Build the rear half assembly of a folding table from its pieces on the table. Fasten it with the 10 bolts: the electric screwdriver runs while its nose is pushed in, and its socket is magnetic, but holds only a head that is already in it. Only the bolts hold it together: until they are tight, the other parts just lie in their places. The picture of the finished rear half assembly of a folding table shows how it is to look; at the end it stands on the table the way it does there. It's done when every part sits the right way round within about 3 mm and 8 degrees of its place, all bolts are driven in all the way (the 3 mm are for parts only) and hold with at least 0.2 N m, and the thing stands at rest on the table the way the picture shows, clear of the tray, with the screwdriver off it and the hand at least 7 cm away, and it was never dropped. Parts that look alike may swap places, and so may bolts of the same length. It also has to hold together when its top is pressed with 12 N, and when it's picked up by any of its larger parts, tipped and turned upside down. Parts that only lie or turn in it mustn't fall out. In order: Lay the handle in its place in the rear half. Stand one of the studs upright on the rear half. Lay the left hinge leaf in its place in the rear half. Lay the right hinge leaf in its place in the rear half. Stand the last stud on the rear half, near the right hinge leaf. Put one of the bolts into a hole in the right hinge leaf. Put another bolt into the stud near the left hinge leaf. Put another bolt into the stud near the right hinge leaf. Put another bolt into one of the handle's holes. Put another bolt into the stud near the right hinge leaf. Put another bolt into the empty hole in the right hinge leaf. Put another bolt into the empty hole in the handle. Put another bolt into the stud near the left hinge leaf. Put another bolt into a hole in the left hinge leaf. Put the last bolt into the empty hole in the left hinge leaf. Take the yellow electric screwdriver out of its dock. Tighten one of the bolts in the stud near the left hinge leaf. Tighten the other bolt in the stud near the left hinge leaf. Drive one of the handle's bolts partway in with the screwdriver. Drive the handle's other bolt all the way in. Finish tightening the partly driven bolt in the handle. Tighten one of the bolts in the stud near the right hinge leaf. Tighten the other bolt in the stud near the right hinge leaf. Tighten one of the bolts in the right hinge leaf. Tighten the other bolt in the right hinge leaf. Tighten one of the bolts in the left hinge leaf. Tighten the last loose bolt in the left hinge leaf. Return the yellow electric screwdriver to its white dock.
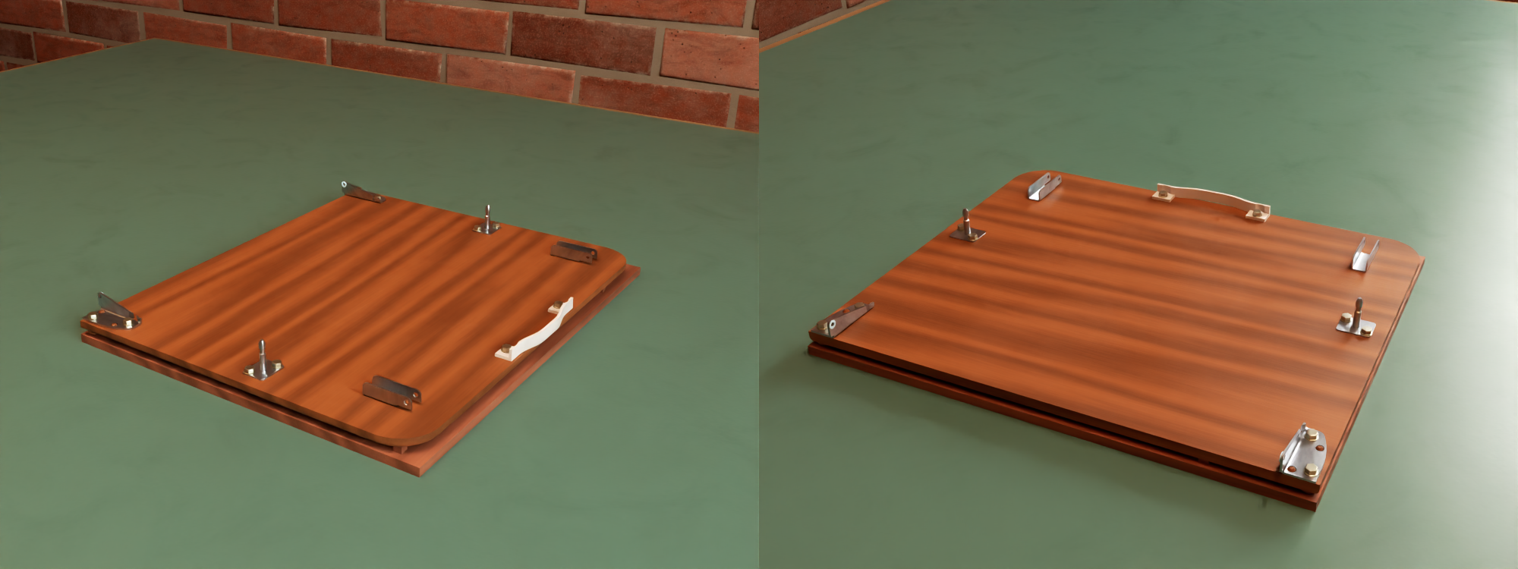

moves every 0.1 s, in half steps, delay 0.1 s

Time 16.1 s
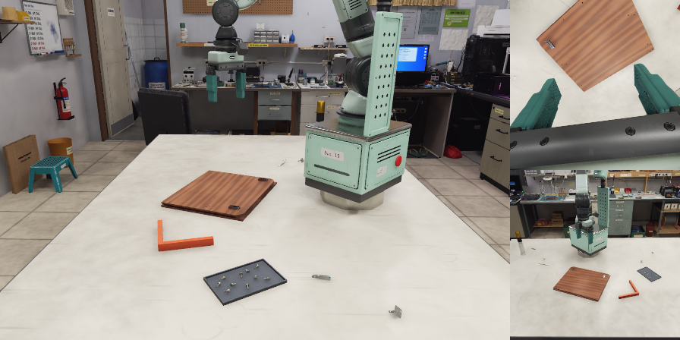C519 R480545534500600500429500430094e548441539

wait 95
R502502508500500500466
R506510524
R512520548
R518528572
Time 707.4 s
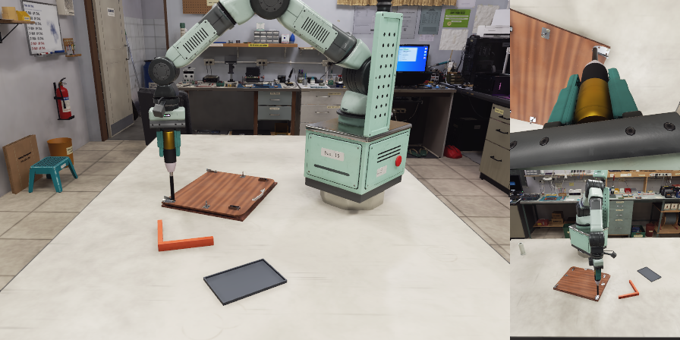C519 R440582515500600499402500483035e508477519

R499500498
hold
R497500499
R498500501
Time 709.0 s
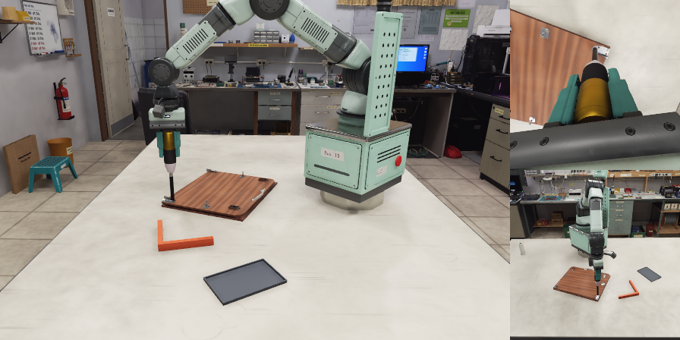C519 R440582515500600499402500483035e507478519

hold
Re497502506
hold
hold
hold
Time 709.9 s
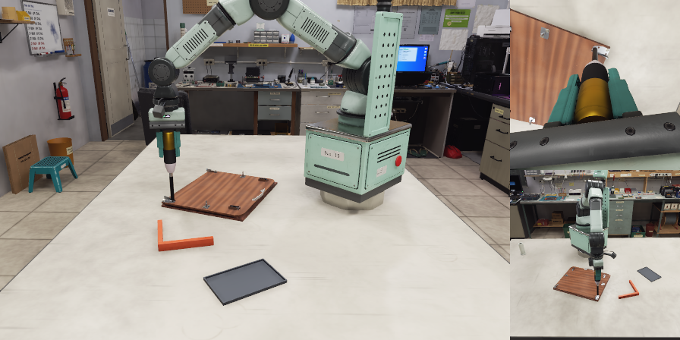C519 R440582515500600500402500483035e507478520

R500510500
hold
hold
hold
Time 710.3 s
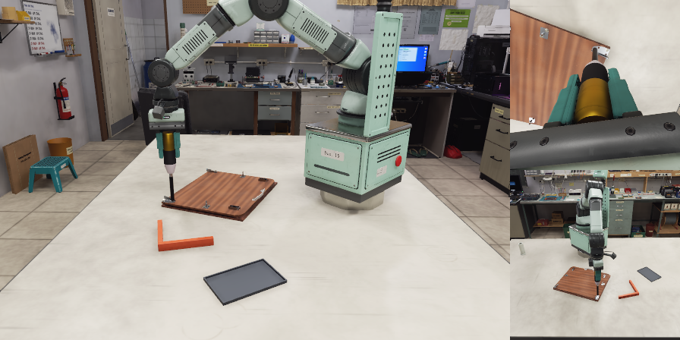C519 R440583515500600500402500483035e507478520

hold
hold
R502508499
hold
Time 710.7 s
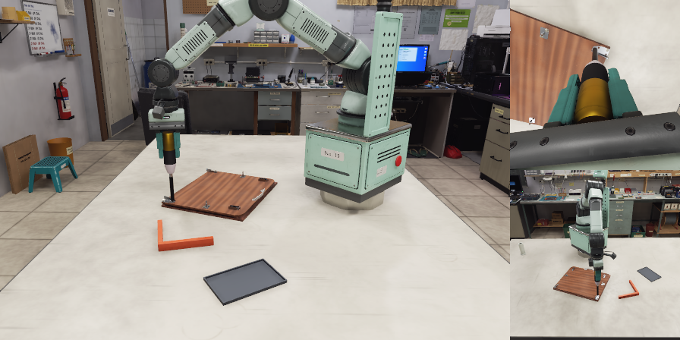C519 R440583515500600500402500483035e507478520

hold
hold
hold
R500508500
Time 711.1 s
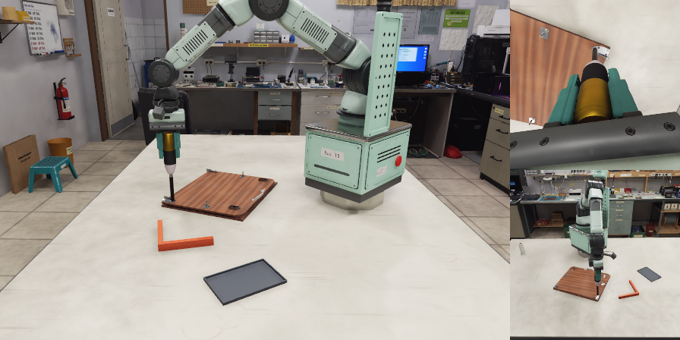C519 R440583515500600500402500483035e507478519

hold
hold
hold
hold
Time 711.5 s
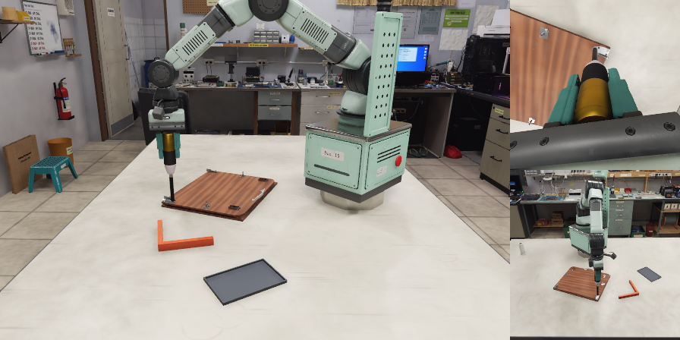C519 R440583515500600500402500483035e507478519

R502508499
hold
hold
hold
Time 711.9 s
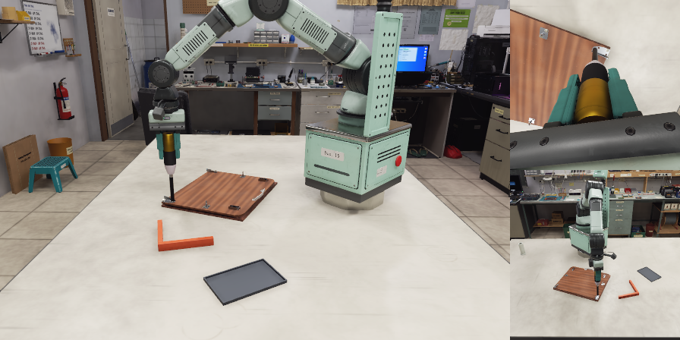C519 R440583515500600500402500483035e507478519

hold
hold
R500508500
hold
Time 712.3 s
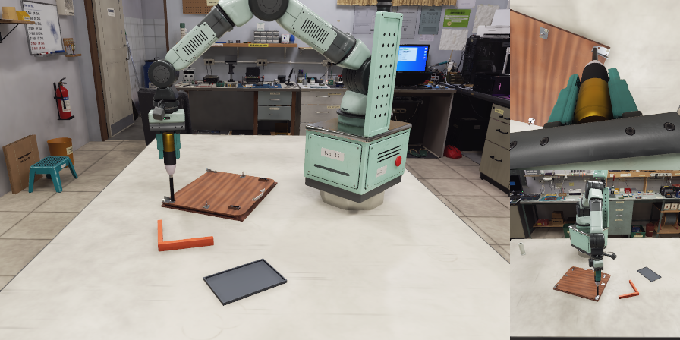C519 R440583515500600500402500483035e507478519

hold
hold
hold
R502508499
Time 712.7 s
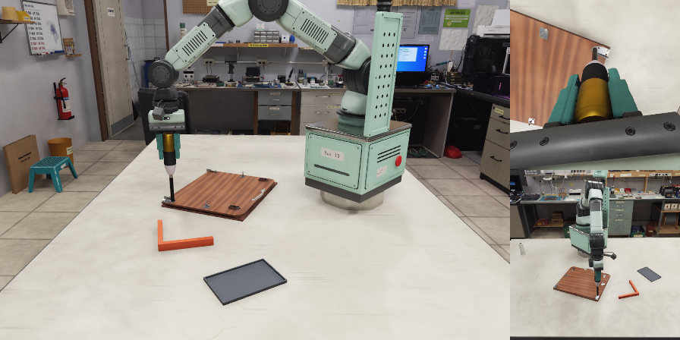C519 R440583515500600500402500483035e507479519

hold
hold
hold
hold
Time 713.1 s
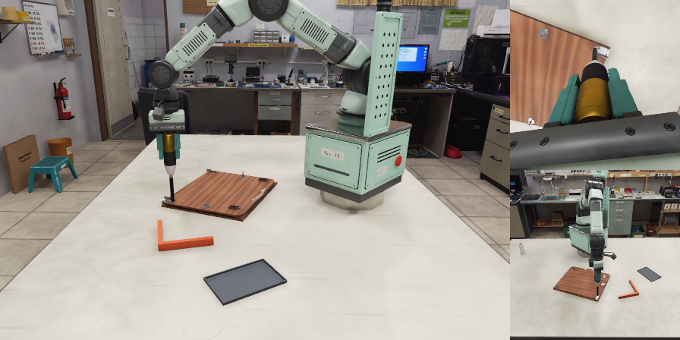C519 R440584515500600500402500483035e507478519

R500508500
hold
hold
hold
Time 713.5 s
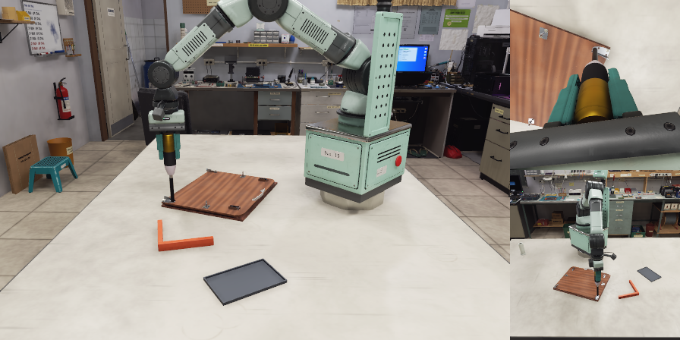C519 R440584515500600500402500483035e506479519

R502508499500502500500
hold
hold
hold
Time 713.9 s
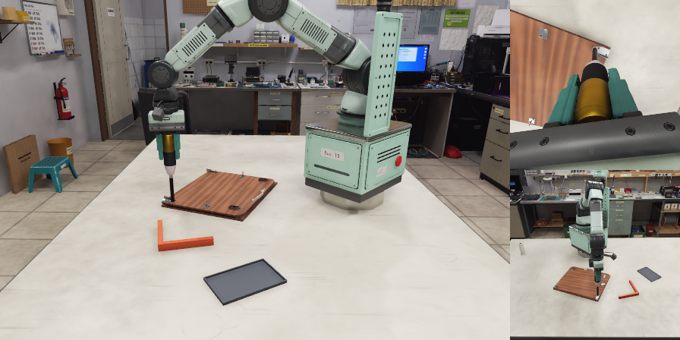C519 R440584515500600500402500483035e506479519

hold
hold
R502510499
hold
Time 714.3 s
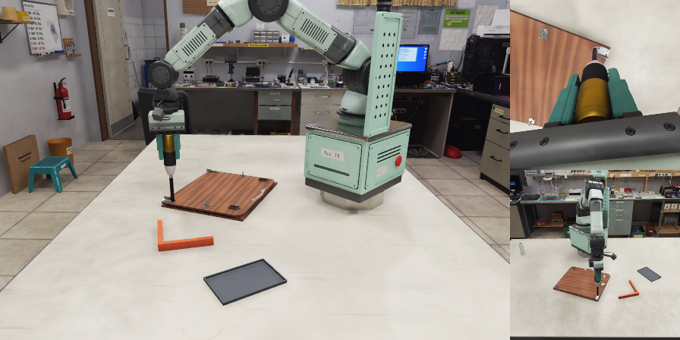C519 R440584515500600500401500483035e506479519

hold
hold
hold
hold
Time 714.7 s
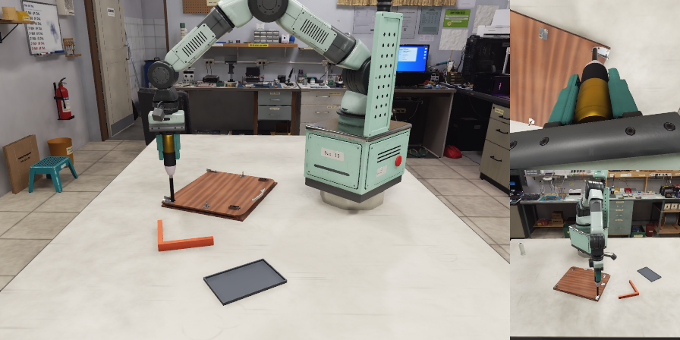C519 R440584515500600500401500483035e506479519

Re497502511
hold
hold
hold
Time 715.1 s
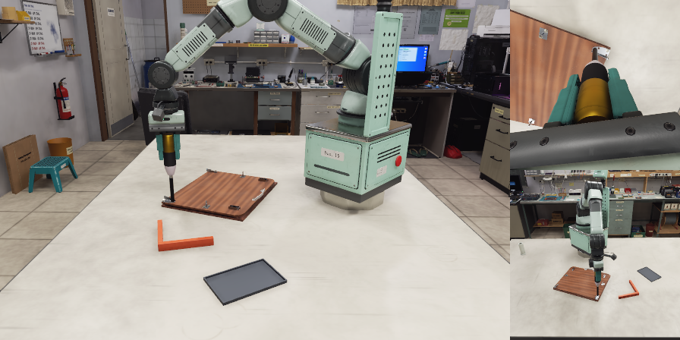C519 R440584515500600500401500483035e506479520

R502506499500498500500
R502502499500494500500
R502500499498492501500
R500498500498492501500
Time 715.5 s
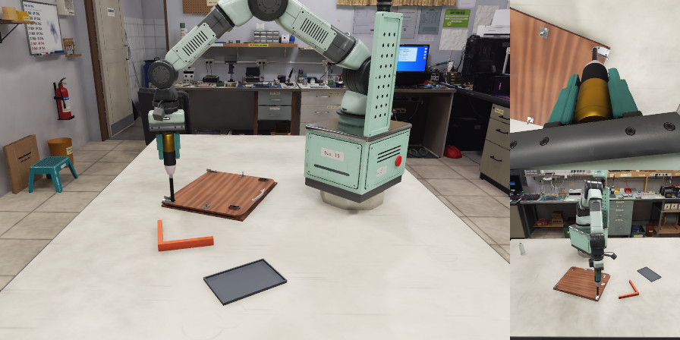C519 R440583515500600500402500480035e506478520

R500494500500492500500
R500492500
R500488500
hold
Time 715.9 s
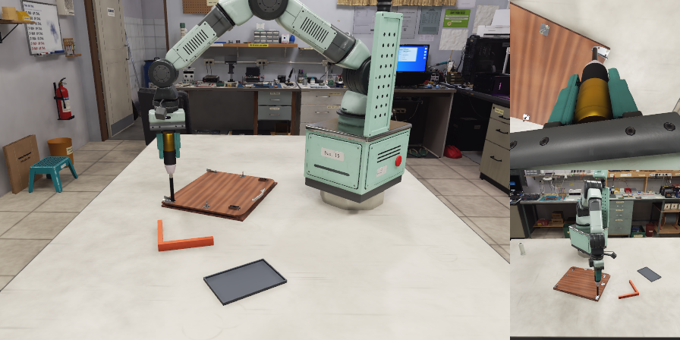C519 R440583515500600500403500476035e507478521

hold
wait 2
R500496500
R500484500
R499470498
